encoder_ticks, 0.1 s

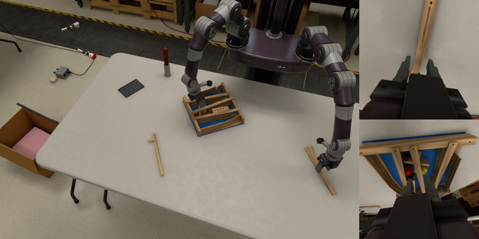R joints 28 34 51 78 11 36 9, 332 -303 111, -23 25 -94, -74 -67 0, 33. L joints 23 82 2 62 0 34 8, 520 382 37, -1 -1 -100, 53 -85 0, 44. Torso joints 799. Base. Camera 1415 -18 1372, -58 -23 -78, -32 95 -4
2367,2439,2629,2932,2176,2455,2155,33,2310,2982,2068,2756,2053,2440,2143,44,799,0,0,2048

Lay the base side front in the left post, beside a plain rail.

2367,2439,2629,2932,2176,2455,2155,33,2311,3014,2070,2730,2055,2426,2139,41,799,0,0,2048
